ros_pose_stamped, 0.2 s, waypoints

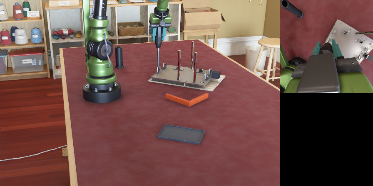R 305 184 206, -1 39 -92, 100 -1 -1, 37. Camera -162 -1522 617, 20 91 -37, 98 -22 -1
pose: {position: {x: 0.3053, y: 0.1836, z: 0.2065}, orientation: {x: -0.697, y: -0.689, z: -0.136, w: 0.143}}
gripper: {position: 0.0368}

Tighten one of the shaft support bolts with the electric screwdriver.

pose: {position: {x: 0.3053, y: 0.1836, z: 0.2063}, orientation: {x: -0.698, y: -0.689, z: -0.136, w: 0.143}}
gripper: {position: 0.0204}
